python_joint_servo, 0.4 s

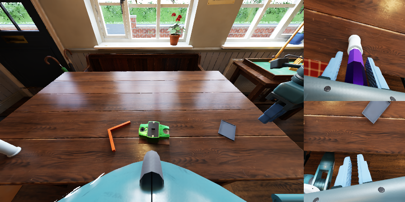R joints 93 86 -67 128 -73 110 30, 300 -349 285, 0 1 -100, 28 -96 -1, 14. L joints 76 95 -78 69 92 -88 -25, 308 687 165, 2 -1 -100, 2 -100 1, 48. Torso joints 358. Base. Head 0 43. Camera 112 0 531, 73 0 -68, 0 -100 0
right.servo_j([1.628, 1.497, -1.165, 2.237, -1.266, 1.922, 0.518])
right.gripper.move(0.014)
left.servo_j([1.331, 1.656, -1.367, 1.209, 1.604, -1.534, -0.433])
left.gripper.move(0.048)
torso.move(0.358)
base.move(0.000, 0.000, 0.000)
head.move(-0.001, 0.752)

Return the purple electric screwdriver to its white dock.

left.servo_j([1.355, 1.659, -1.317, 1.212, 1.577, -1.601, -0.432])
